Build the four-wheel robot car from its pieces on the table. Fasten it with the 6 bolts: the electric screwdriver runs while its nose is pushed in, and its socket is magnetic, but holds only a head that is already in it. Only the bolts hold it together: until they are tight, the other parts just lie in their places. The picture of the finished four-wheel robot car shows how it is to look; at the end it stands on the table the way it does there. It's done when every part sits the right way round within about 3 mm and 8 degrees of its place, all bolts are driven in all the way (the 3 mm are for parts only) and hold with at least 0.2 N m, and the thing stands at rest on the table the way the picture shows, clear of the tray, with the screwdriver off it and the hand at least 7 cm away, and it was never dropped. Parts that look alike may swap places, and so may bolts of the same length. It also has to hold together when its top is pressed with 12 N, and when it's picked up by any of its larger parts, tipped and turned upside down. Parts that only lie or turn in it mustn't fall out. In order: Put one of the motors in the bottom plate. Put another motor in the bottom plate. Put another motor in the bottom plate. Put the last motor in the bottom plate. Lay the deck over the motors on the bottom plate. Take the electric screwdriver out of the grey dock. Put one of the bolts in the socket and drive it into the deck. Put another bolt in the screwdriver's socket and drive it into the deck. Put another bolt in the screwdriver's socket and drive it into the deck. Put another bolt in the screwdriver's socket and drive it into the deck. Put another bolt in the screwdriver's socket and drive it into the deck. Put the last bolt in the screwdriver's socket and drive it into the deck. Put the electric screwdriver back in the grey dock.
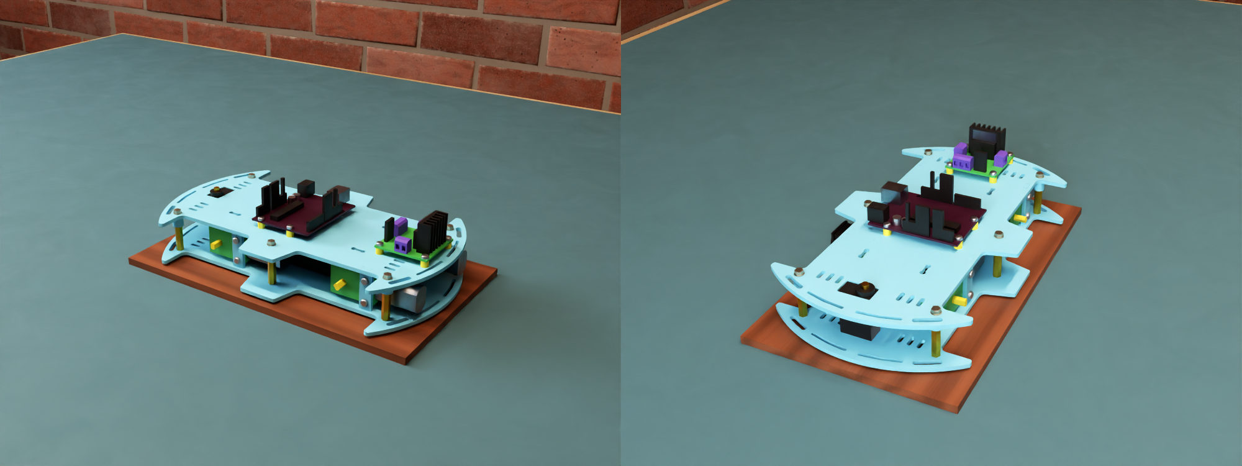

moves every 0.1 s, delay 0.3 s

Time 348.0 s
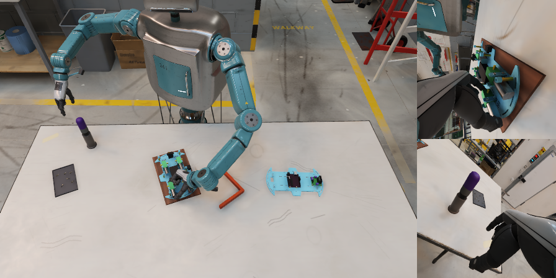C550 R325751512499600499482499402049t515503624i515591625m506543574e345696606 L460776414441576473541500409044t515493624i515414625m507455563e536715455

Lt500502500i500499500
Lt500503500i500498500
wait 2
L502495501
L506486503e513491499
L509475504m500501505
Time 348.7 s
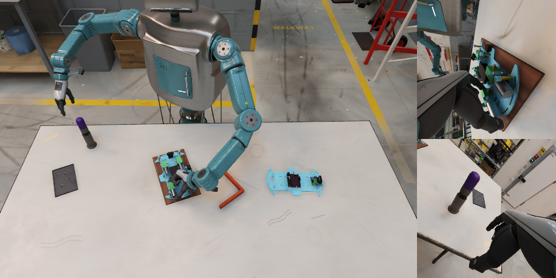C550 R325751512499600499482499402049t515503624i515591625m506543574e345696606 L460776414441576473541500409050t515497624i515410625m507455563e536715455

L510465504i500499500m500502507
L508460504m500502508
L507460503m500500506
L504470501m500499504
L502486500m500499503
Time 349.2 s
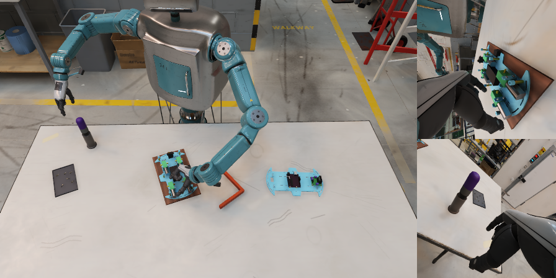C550 R325751512499600499482499402049t515503624i515591625m506543574e345696606 L462768415441576473541499409050t515498624i515409625m507456565e543711455

hold
hold
hold
hold
hold
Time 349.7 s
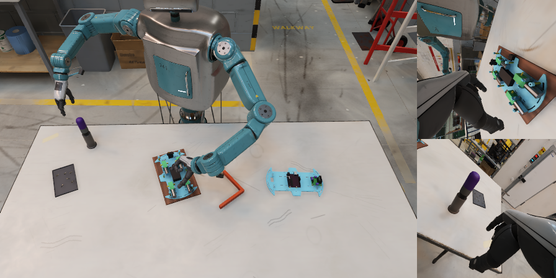C550 R325751512499600499482499402049t515503624i515591625m506543574e345696606 L465754416441576473541500409050t515498624i515409625m507456574e548706455

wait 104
R500494500
R501482500
R500469500
R500459501
R499455501
R499456501
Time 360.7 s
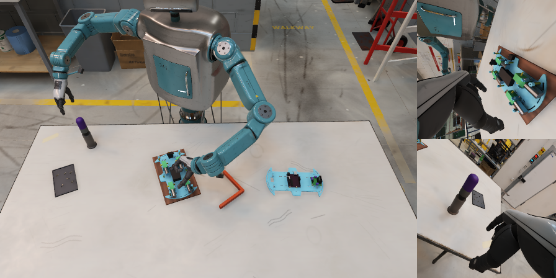C550 R325748512499600499482498402049t515503624i515591625m506543574e344694606 L465754416441576473541500409050t515498624i515409625m507456574e548706455

R499462500
R500470500
R500479500
R500490500
hold
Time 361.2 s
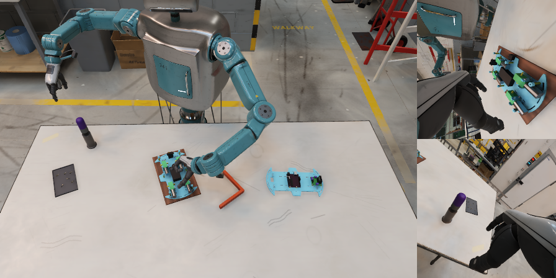C550 R324728512499600498482498402049t515503624i515591625m506543574e343689606 L465754416441576473541500409050t515498624i515409625m507456574e548706455

hold
hold
B500501501
B498507509
B494518523
B488531539
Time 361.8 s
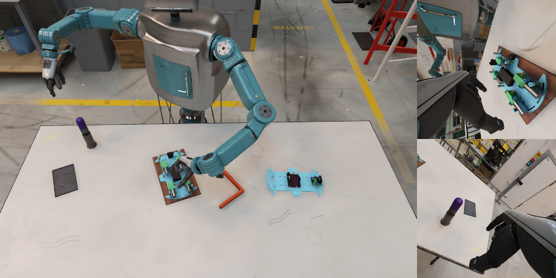C550 R324721512499600499482499402049t515503624i515591625m506543574e342687606 L465754416441576473541500409050t515498624i515409625m507456574e548706455

B484542552
B481550562
B480553567
B480553567
B481549562
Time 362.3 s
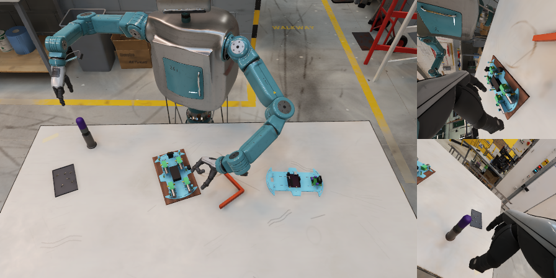C550 R343721495500600499493499400049t515503624i515591625m506543574e351687590 L493754414445576467551500414050t515498624i515409625m507456574e572706462

B483542554
B487533542
B493521527
B498509512
B500508510
